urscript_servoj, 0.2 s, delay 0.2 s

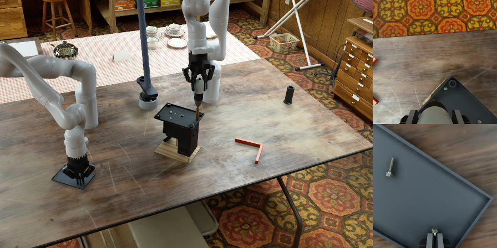R joints -56 62 -65 109 68 60 127, 464 -460 28, 0 0 -100, 21 98 0, 2. L joints 38 13 -5 85 13 68 139, 456 51 360, 31 -3 -95, -8 -100 0, 36. Camera 1738 -632 1211, -73 36 -58, 41 91 5
servoj([-0.9796, 1.0817, -1.1424, 1.9032, 1.1859, 1.0482, 2.2244]) # right
rq_move(250) # right
servoj([0.6569, 0.2283, -0.0939, 1.4794, 0.2268, 1.1948, 2.4176]) # left
rq_move(147) # left

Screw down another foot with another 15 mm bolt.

servoj([-0.9791, 1.0860, -1.1405, 1.9038, 1.1882, 1.0449, 2.2238]) # right
rq_move(255) # right
servoj([0.6554, 0.2315, -0.0941, 1.4975, 0.2268, 1.1748, 2.4152]) # left
rq_move(254) # left
